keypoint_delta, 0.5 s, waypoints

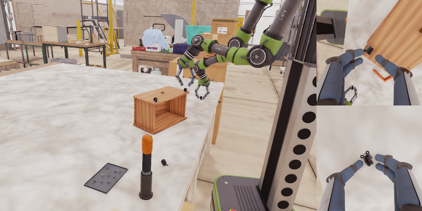R 354 545 1673, -9 100 -3, -99 -9 14, 26, tips 0 -22 146, 12 21 147, -12 21 147. L 173 339 1278, 5 100 -7, -99 6 15, 26, tips 0 22 145, 12 -21 146, -12 -21 147. Base. Camera 565, 1 35 94, 100 -4 0

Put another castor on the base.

R499500501489499501517502498t500508500i500493500m500493500 L500500500496500500505500499t500500500i500501500m500500500 B500500500
